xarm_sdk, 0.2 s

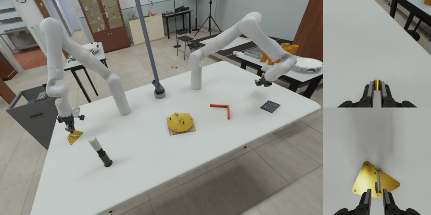R 157 -698 86, -8 -24 -97, 99 -13 -5, 20. L 373 700 67, -56 27 -78, 44 90 0, 11. Camera 1062 -295 749, -75 20 -63, 36 92 -14
right.set_servo_cartesian([156.7, -698.1, 85.6, -177.1, 14.2, 83.2])
right.set_gripper_position(204)
left.set_servo_cartesian([373.0, 699.9, 67.1, 179.9, -38.7, 154.3])
left.set_gripper_position(112)

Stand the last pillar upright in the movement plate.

right.set_servo_cartesian([156.7, -698.2, 85.5, -177.1, 14.2, 83.2])
left.set_servo_cartesian([372.7, 654.9, 89.7, 179.8, -32.6, 149.3])
left.set_gripper_position(0)
